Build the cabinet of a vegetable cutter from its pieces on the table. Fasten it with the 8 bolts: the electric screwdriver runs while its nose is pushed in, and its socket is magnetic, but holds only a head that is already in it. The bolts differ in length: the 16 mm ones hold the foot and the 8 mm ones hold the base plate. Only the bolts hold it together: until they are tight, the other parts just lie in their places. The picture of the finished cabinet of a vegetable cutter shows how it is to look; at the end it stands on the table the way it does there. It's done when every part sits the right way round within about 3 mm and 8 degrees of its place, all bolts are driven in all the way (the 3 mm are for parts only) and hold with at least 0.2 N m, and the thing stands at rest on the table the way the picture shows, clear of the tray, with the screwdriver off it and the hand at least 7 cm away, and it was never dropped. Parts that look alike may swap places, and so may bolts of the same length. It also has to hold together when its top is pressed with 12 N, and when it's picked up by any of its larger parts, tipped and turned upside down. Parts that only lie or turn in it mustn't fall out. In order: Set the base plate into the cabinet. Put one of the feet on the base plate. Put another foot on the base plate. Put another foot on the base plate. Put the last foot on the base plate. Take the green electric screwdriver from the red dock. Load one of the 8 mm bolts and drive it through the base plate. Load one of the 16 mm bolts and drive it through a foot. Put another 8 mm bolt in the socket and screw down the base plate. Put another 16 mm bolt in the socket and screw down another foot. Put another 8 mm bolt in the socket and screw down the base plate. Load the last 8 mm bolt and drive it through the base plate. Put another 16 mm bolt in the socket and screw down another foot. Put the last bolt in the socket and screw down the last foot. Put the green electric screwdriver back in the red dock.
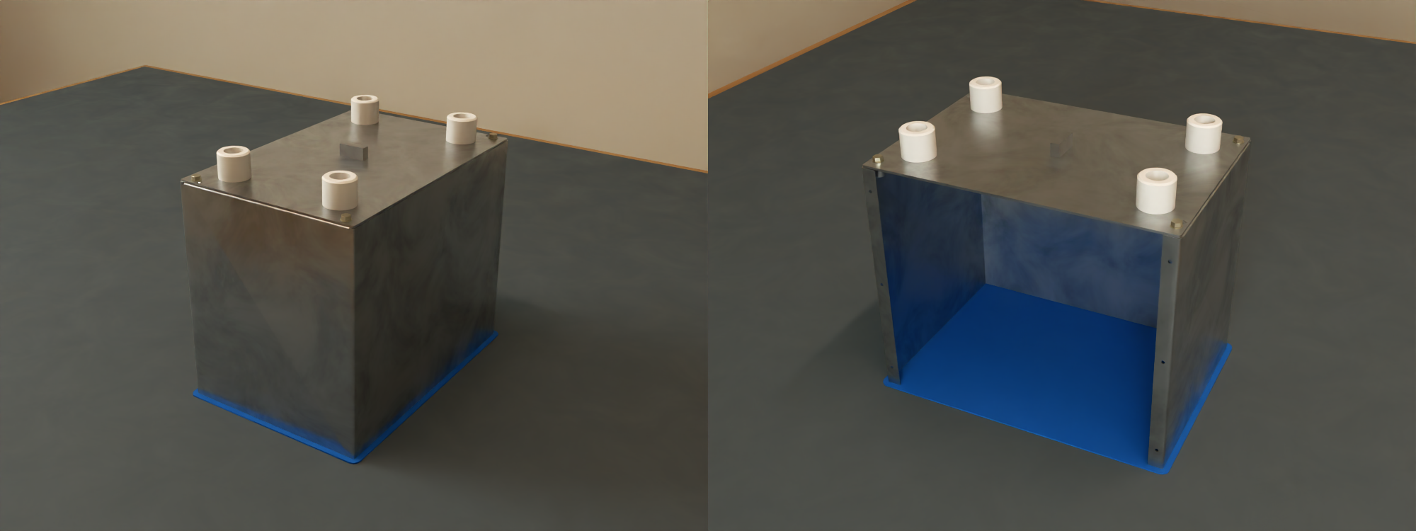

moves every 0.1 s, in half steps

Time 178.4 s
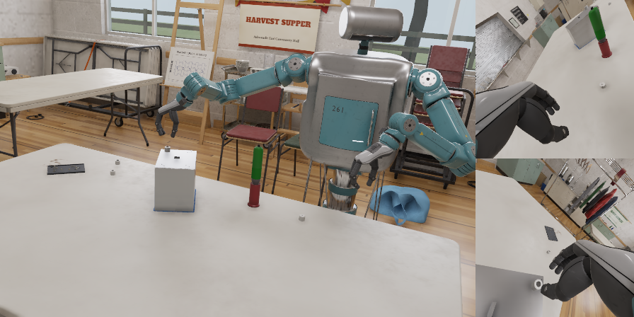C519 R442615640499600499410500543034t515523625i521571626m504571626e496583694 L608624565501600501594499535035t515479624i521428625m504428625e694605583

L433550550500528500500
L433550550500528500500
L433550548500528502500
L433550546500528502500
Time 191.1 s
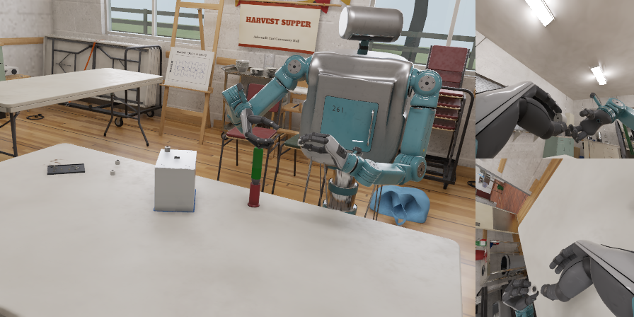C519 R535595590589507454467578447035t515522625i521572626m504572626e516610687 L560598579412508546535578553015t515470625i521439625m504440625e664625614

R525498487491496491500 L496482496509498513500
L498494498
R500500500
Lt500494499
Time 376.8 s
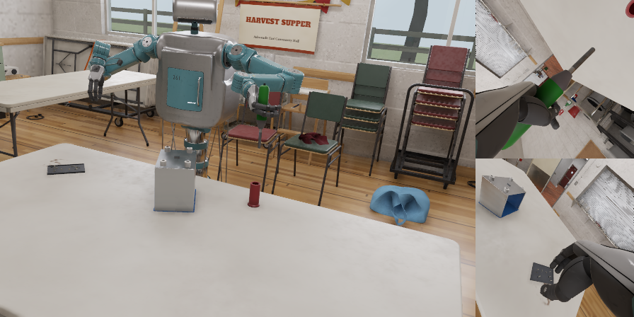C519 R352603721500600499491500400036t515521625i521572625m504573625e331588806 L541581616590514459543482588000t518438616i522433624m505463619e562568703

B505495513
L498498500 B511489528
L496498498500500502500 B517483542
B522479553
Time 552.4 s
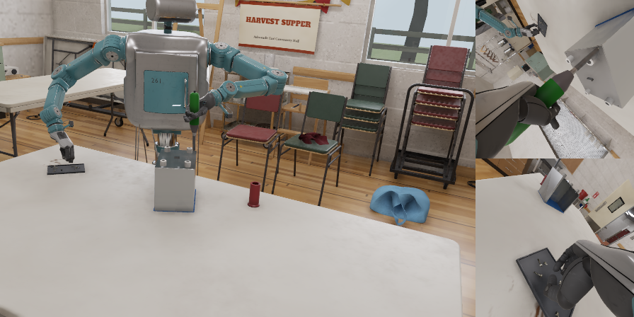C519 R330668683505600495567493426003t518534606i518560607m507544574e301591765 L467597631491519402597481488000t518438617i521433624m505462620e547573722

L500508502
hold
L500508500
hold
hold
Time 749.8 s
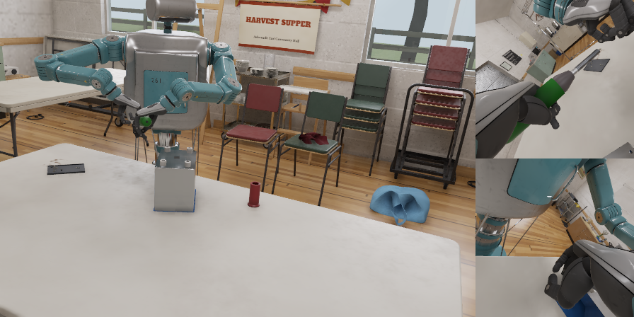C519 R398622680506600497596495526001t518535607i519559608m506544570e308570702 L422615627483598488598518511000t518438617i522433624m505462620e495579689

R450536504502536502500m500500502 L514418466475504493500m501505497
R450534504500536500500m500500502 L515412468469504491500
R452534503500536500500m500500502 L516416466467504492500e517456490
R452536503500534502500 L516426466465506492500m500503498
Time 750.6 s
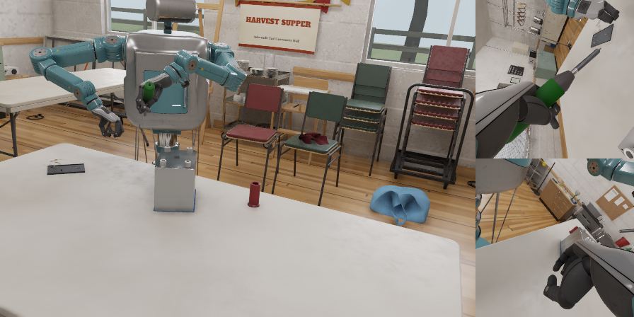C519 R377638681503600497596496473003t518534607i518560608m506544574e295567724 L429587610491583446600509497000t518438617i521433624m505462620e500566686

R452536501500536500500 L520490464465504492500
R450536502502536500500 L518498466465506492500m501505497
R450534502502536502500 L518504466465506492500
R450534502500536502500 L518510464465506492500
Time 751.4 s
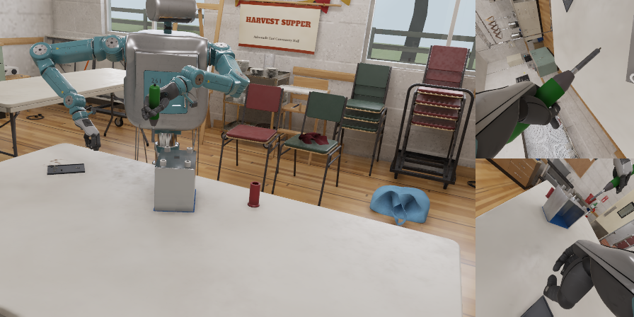C519 R356653682501600498569498428003t518534607i518560608m506544574e291564735 L436588592493545411599493489000t518438617i521433624m505461620e503573689

R452536501500536502500 L516500462465506492500m501505496
R450536500502536500500 L514502466467506494500
R450534502502536500500 L515510470471504493500m500504497
R452534501500536500500 L512524481483502494500m500503499
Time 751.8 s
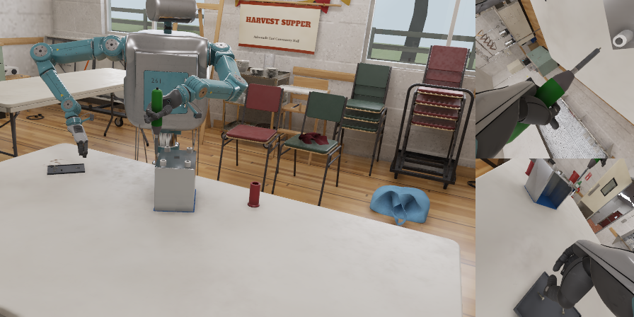C519 R347660682500600499551499414003t518534607i518560608m506544574e291564737 L439587585491525404598486487000t518438617i521433624m505463619e501577689

R452534501500536500500 L505536493e492514503
R456532501502534500500 L500524500500500500500
R462528502502528500500 Lm500504497
R478516502500516500500
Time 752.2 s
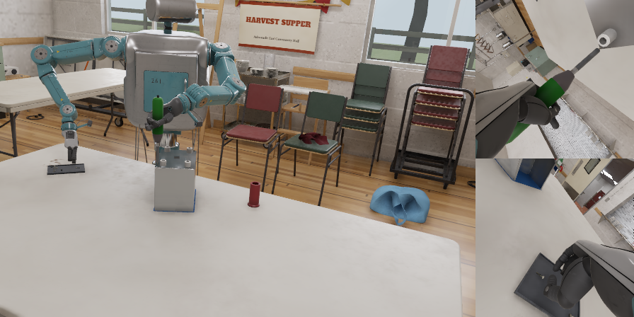C519 R336668682501600501526500403003t518534607i518560608m506544574e291567738 L440593583491520402598484488000t518438617i521433624m505462620e500579690

R492504501
hold
R500500500500500500500
Lm500504499
hold
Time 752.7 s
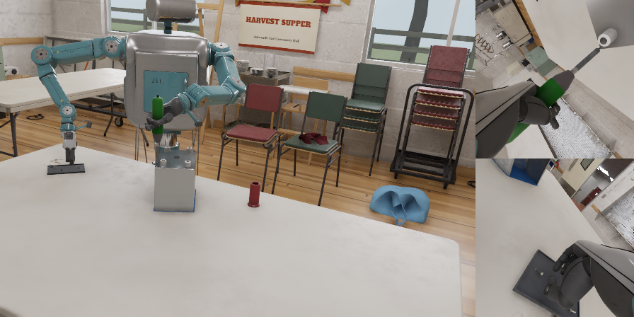C519 R335669682501600500523500403003t518534607i518560608m506544574e291567738 L440593583491520402598484488000t518438617i521433624m505462620e500579690

hold
Lm501505497
hold
Lt505484490
Lm500503498
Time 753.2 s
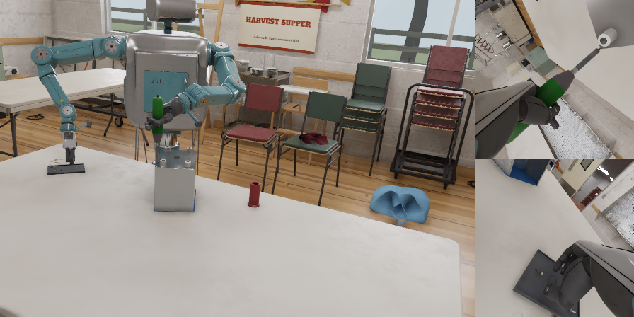C519 R335669682501600500523500403003t518534607i518560608m506544574e291567738 L440593583491520402598484488000t518438617i521433624m505462620e500579690

hold
hold
Lm500505497
hold
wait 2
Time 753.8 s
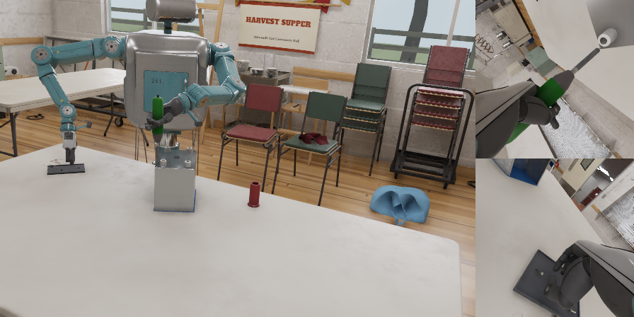C519 R335669682501600500523500403003t518534607i518560608m506544574e291567738 L440593583491520402598484488000t518438617i521433624m505462620e500579690

hold
hold
hold
hold
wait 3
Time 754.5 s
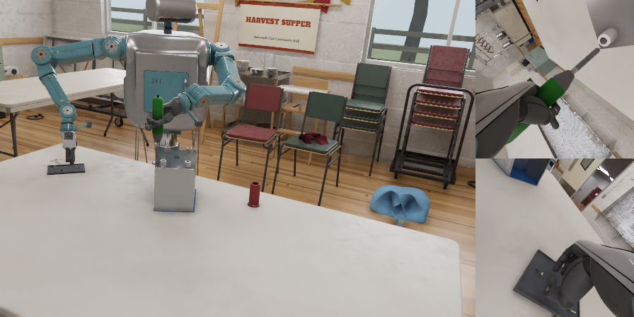C519 R335669682501600500523500403003t518534607i518560608m506544574e291567738 L440593583491520402598484488000t518438617i521433624m505462620e500579690

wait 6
Lt504484490
hold
hold
hold
hold
hold
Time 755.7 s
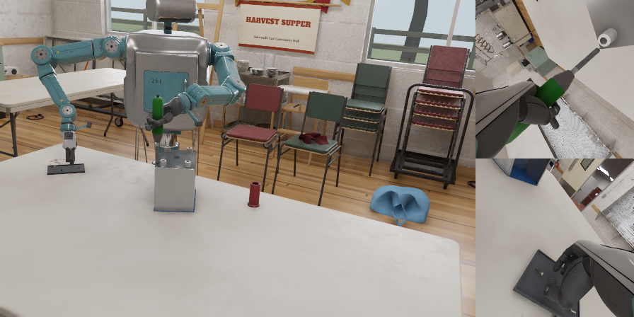C519 R335669682501600500523500403003t518534607i518560608m506544574e291567738 L440593583491520402598484488000t518438617i521433624m505462620e500579690

hold
hold
hold
L500500500
L502504500
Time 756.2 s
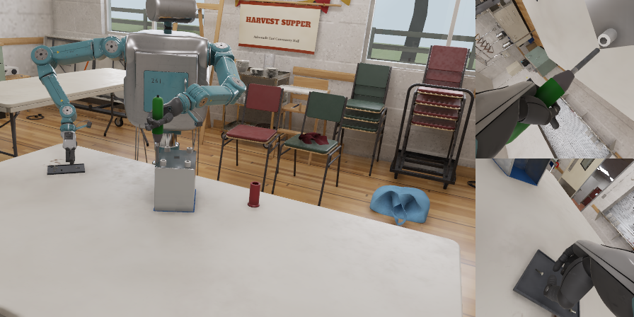C519 R335669682501600500523500403003t518534607i518560608m506544574e291567738 L440593583491520402598484488000t518438617i521433624m505462620e500579690

L502508500500500502500
L502506500
hold
hold
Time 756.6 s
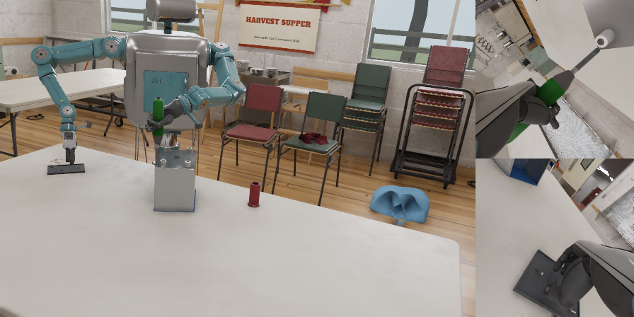C519 R335669682501600500523500403003t518534607i518560608m506544574e291567738 L441594583491519402598484488000t518438617i521433624m505462620e499580690

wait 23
L502500500
hold
hold
L500498500
hold
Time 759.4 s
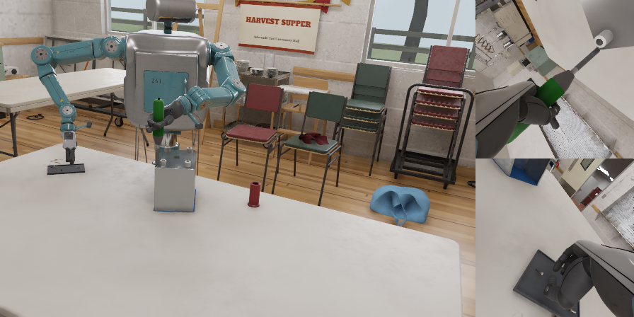C519 R335669682501600500523500403003t518534607i518560608m506544574e291567738 L441595583491519402598484488000t518438617i521433624m505462620e499580690

L500498498
L500500500
hold
L502498502
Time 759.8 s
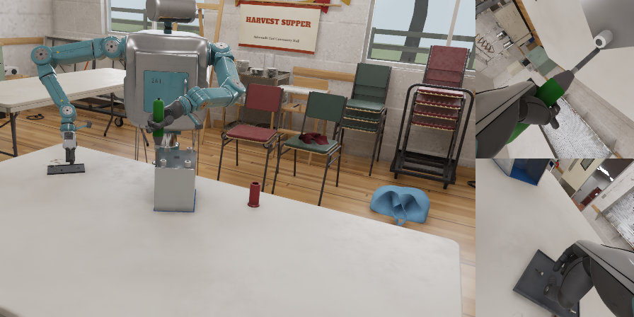C519 R335669682501600500523500403003t518534607i518560608m506544574e291567738 L441595583491519402598484488000t518438617i521433624m505462620e499581690

L500498502
hold
L498500502
L498498500
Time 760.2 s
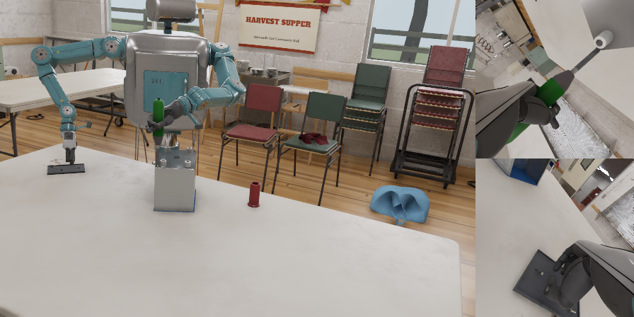C519 R335669682501600500523500403003t518534607i518560608m506544574e291567738 L441595583491519402598484488000t518438617i521433624m505462620e499581691

L498498498
L500498496
L502500498
L504500502
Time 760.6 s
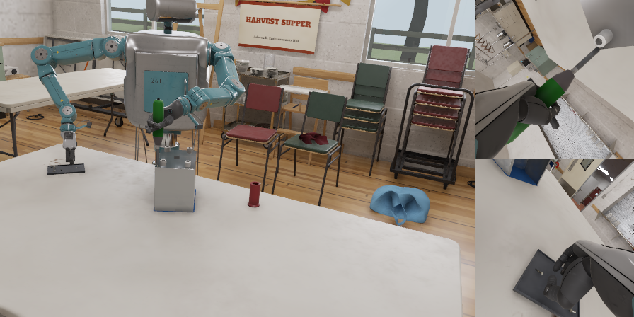C519 R335669682501600500523500403003t518534607i518560608m506544574e291567738 L441595582491519402598484488000t518438617i521433624m505462620e499581690

hold
L500498504
hold
L498498502
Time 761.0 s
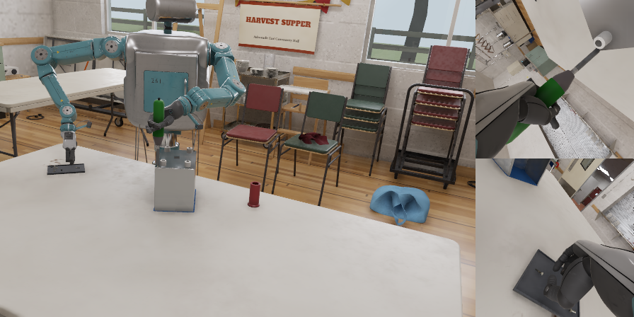C519 R335669682501600500523500403003t518534607i518560608m506544574e291567738 L441595583491519402598484488000t518438617i521433624m505462620e499581691

L496500500
L496500498
L500498496
L502496498
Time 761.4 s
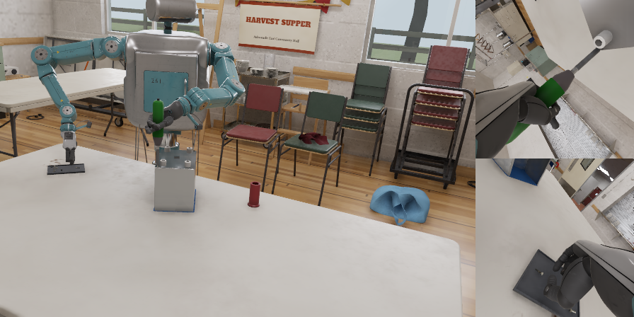C519 R335669682501600500523500403003t518534607i518560608m506544574e291567738 L441595582491519402598484488000t518438617i521433624m505462620e499581690

hold
L502498502
hold
hold
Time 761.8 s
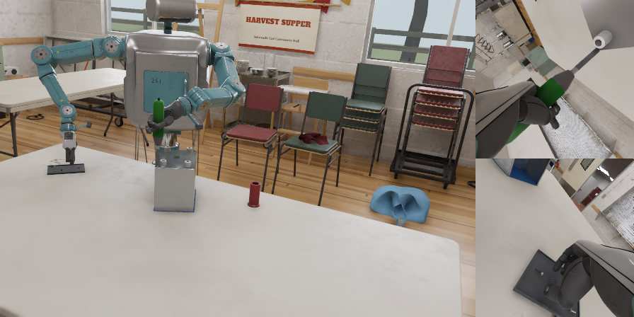C519 R335669682501600500523500403003t518534607i518560608m506544574e291567738 L441595583491519402598484488000t518438617i521433624m505462620e499581691

hold
Le459540513
hold
L502506500
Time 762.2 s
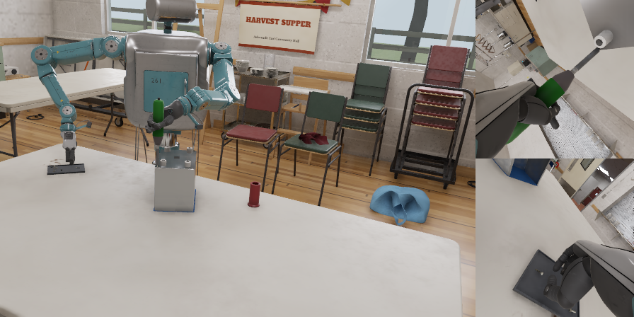C519 R335669682501600500523500403003t518534607i518560608m506544574e291567738 L441595583491519402598484488000t518438617i521433624m505462620e494586692

hold
hold
hold
hold
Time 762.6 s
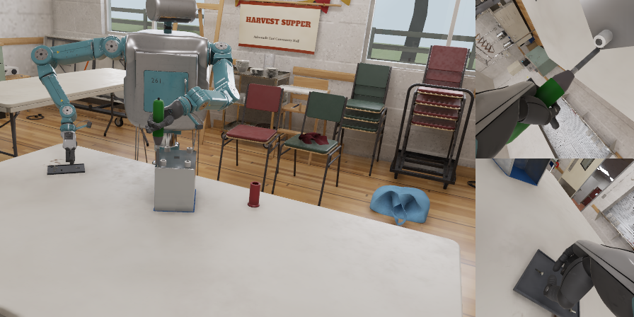C519 R335669682501600500523500403003t518534607i518560608m506544574e291567738 L441595582491519402598484488000t518438617i521433624m505462620e494586692

hold
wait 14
L500496500
L498496502
hold
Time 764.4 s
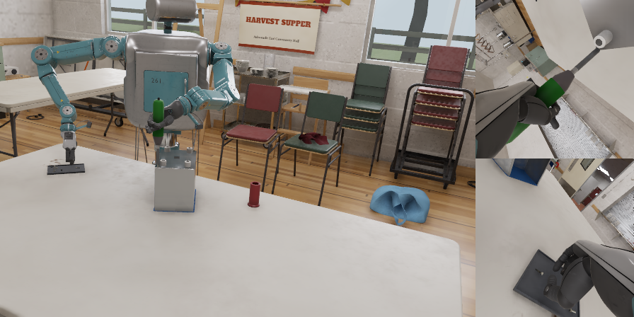C519 R335669682501600500523500403003t518534607i518560608m506544574e291567738 L441595583491519402598484488000t518438617i521433624m505462620e494586692

L500496500
hold
hold
L500498500
L500498502
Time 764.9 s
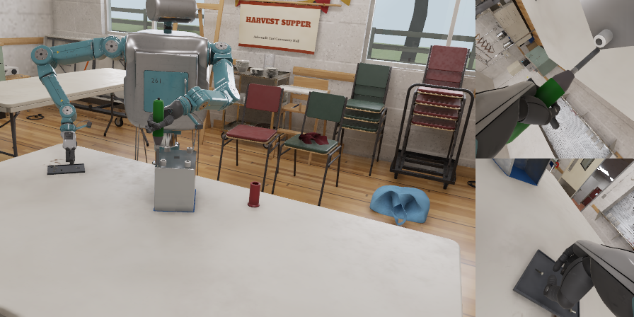C519 R335669682501600500523500403003t518534607i518560608m506544574e291567738 L441595582491519402598484488000t518438617i521433624m505462620e494586692

hold
L498500502
hold
L496498500
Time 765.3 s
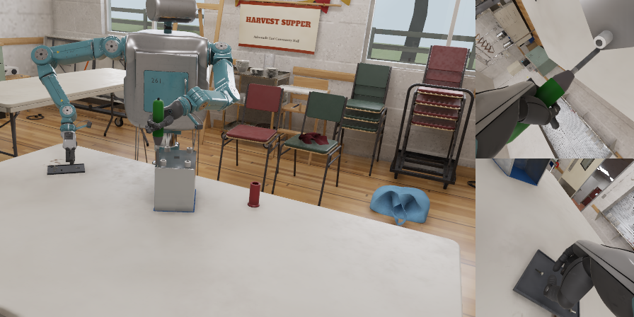C519 R335669682501600500523500403003t518534607i518560608m506544574e291567738 L441595583491519402598484488000t518438617i521433624m505462620e494586692

L498496498
L502498496
L504500498
L504500502
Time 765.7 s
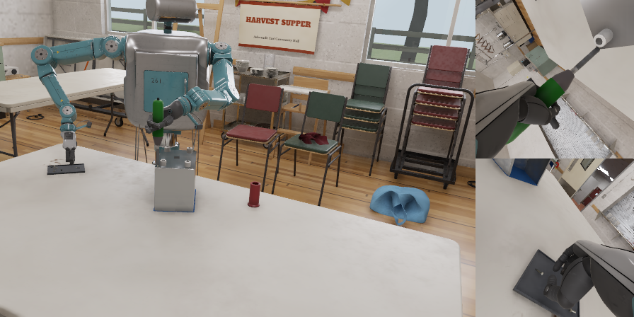C519 R335669682501600500523500403003t518534607i518560608m506544574e291567738 L441595582491519402598484488000t518438617i521433624m505462620e493586692

L504500504
L502500504
L498500504
L494500503
